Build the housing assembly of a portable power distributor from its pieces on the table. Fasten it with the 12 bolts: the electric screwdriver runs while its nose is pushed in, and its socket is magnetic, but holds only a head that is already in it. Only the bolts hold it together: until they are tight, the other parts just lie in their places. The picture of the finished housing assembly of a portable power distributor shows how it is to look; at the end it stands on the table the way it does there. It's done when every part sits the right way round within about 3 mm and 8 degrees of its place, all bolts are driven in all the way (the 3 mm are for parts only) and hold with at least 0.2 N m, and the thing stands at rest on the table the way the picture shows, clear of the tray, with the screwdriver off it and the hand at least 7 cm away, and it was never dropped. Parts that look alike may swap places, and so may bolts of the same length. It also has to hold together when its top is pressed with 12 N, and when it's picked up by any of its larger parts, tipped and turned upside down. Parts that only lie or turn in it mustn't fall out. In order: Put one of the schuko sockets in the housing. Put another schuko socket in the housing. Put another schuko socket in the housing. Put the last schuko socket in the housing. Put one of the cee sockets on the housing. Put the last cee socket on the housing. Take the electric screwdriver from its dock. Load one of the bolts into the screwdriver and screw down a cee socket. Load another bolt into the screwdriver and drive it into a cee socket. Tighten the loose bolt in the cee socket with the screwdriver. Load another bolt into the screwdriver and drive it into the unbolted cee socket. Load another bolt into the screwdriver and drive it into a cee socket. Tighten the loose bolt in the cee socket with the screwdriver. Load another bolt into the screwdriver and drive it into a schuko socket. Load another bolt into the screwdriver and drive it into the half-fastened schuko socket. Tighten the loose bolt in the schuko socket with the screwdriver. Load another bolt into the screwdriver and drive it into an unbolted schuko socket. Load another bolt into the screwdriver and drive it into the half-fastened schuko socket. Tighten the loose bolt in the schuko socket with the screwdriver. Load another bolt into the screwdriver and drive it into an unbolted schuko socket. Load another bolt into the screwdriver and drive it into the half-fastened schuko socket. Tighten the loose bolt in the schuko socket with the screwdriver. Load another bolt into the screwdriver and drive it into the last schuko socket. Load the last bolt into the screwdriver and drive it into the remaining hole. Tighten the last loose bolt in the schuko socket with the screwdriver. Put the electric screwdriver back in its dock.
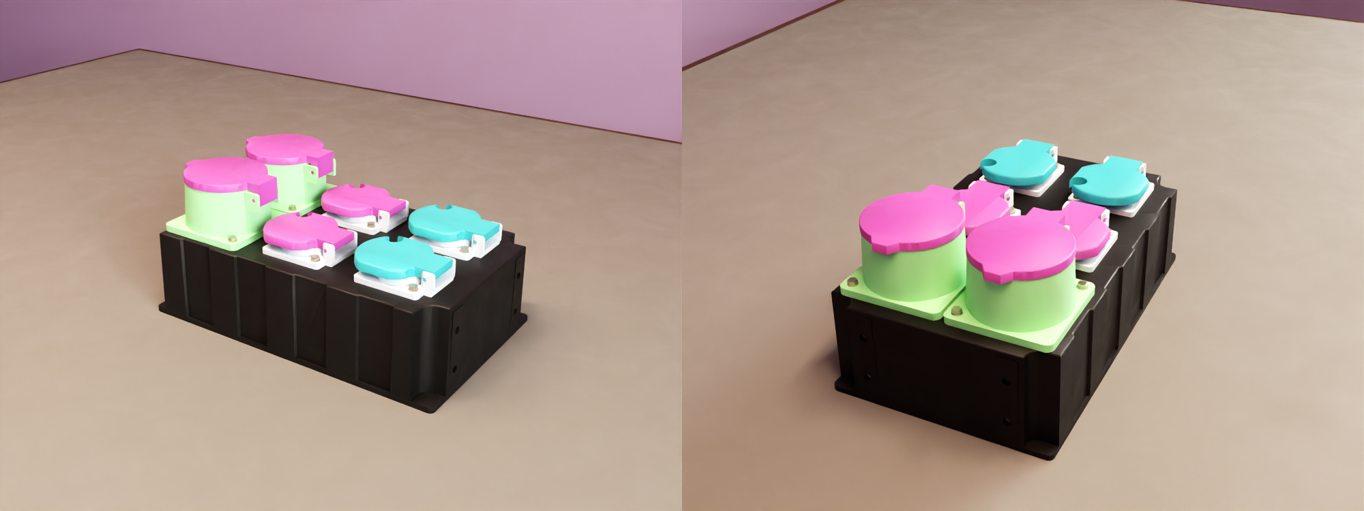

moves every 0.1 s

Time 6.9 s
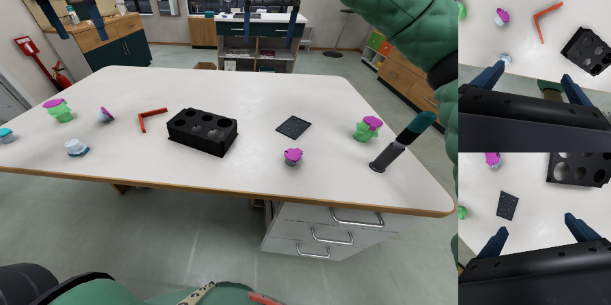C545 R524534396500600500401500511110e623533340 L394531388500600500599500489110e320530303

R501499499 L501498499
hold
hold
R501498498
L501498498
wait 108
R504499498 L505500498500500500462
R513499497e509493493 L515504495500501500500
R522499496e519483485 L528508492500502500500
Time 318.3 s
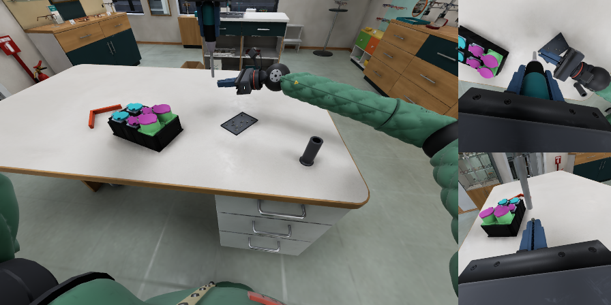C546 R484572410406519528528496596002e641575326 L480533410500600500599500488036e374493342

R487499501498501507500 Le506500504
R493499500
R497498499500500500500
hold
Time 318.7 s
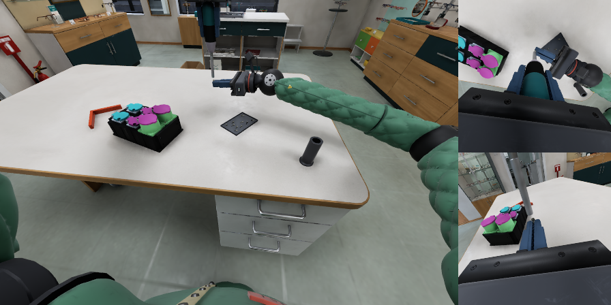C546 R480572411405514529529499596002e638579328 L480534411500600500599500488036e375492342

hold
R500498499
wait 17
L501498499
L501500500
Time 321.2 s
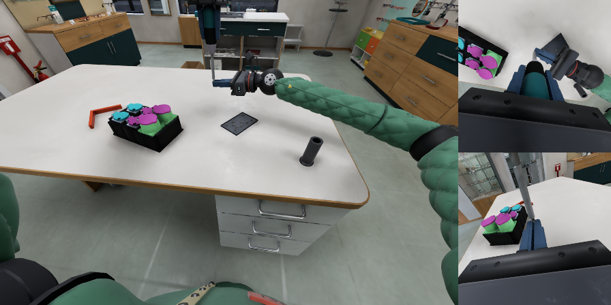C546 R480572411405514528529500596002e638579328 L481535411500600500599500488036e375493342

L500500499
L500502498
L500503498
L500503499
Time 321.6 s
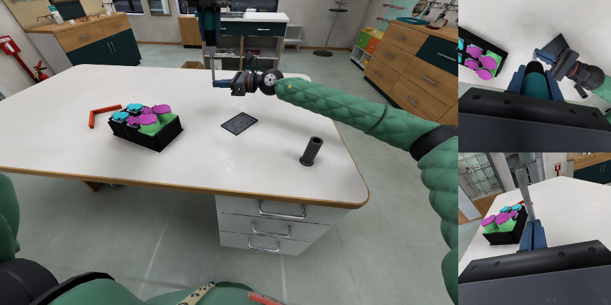C546 R480572411405515528529500596002e638579328 L481537411500600500599500488036e374494342

L501503499
hold
hold
hold
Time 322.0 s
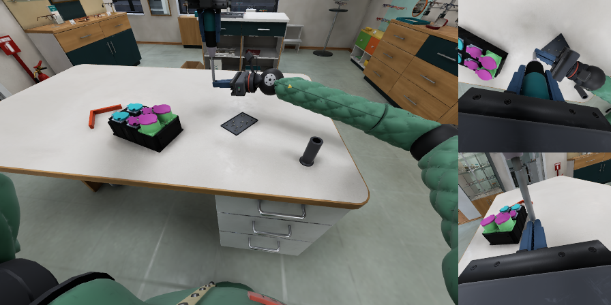C546 R480572411405515529529500596002e638578328 L481537411500600500599500488036e375494343

L500500498
L500498498
L500497499
hold
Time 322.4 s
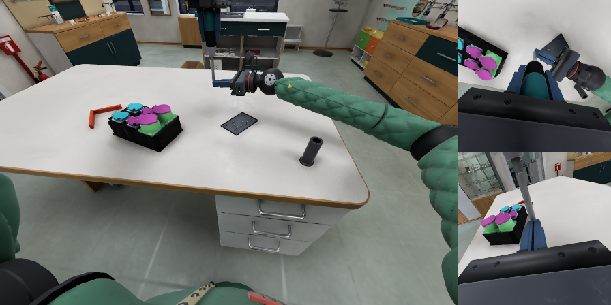C546 R480572411405515528529499596001e638578328 L481537411500600500599500488036e374494342

hold
hold
hold
R500497498500500501500
hold
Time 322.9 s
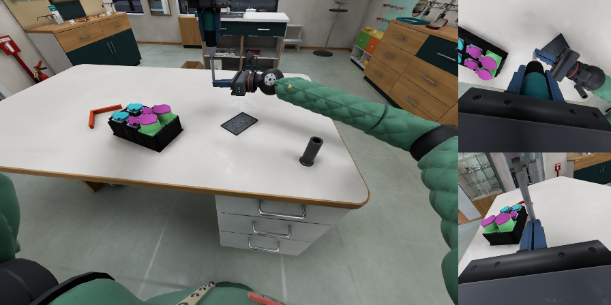C546 R480572411405514528529500596001e638579328 L481537411500600500599500488036e374494343

hold
hold
hold
hold
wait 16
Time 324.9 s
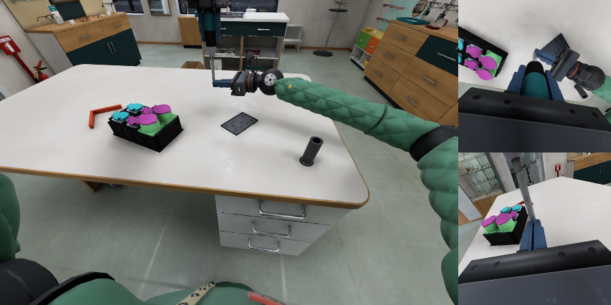C546 R480572411405514528529500596001e638579328 L480537411500600500599500488036e374494343

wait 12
R500498499500500500515
R500498499500500500510
hold
hold
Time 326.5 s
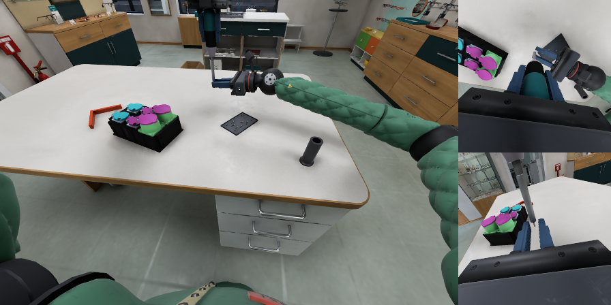C546 R480572411405514528529500596016e638579328 L480537411500600500599500488036e374494343

L501496498
hold
hold
hold
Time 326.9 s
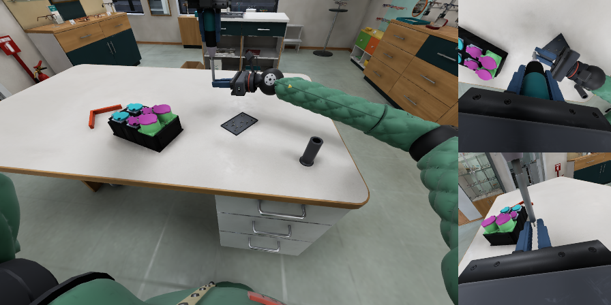C546 R480572411405514528529500596011e638579328 L481537411500600500599500488036e374494343

R501499498 L499497499
R507499496497501499500 L490496499
R515499494493501498500 L479495498e490505497
R519499493487502497500 L467497494
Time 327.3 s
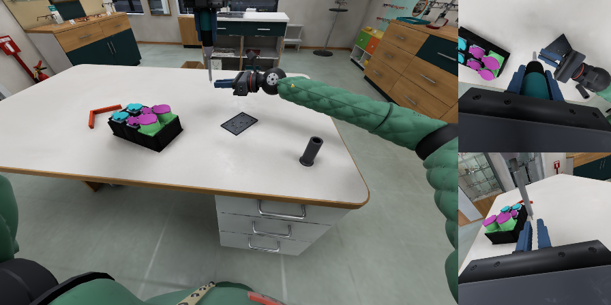C546 R483572410406517529530504595011e640576326 L476537411500600500599500488036e371495341

R518504493481504495500e512468496 L460499489e473510488
R516504495476506494500 L456502487
R515505495473507493500 L455503487e470513484
R516506496472509492500 L454505487
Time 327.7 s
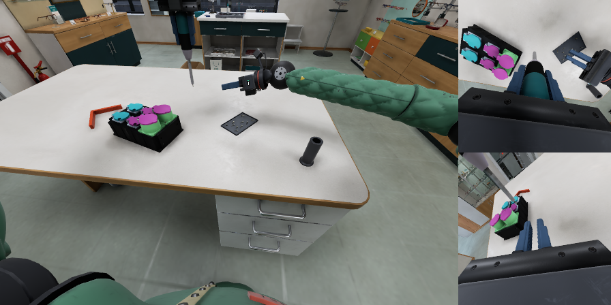C546 R490575408410533527538533586011e646557324 L458538406500600500599500488036e356499332

R517504496473510491500e499452500 L455504486
R517503496474511491500 L455504486
R515505495475513491500 L457504486
R513510496475514491500 L461507488e477516482
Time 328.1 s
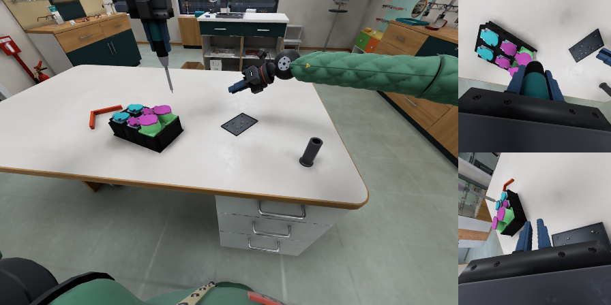C546 R497578407419554525556556561011e646537323 L439542401500600500599500488036e341506322

R510512497475516491500e484462506 L467508490
R507515498477517491500 L480510493
R506515498478517491500 L490511495
R506517498479518490500 L497510498
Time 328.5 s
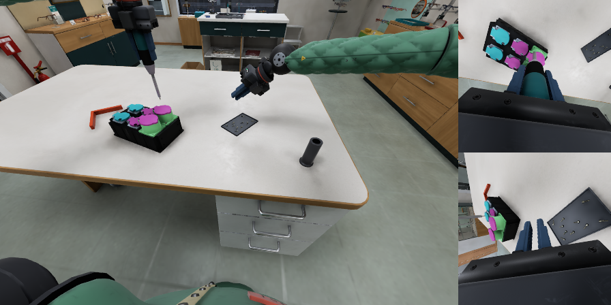C545 R501585406433571521574563523011e641521324 L429548398500600500599500488036e334511316

R506516497479520490500 L500506499
R506516497481521489500e467467510
R506516497482522489500 L501498498
R506515498483522489500
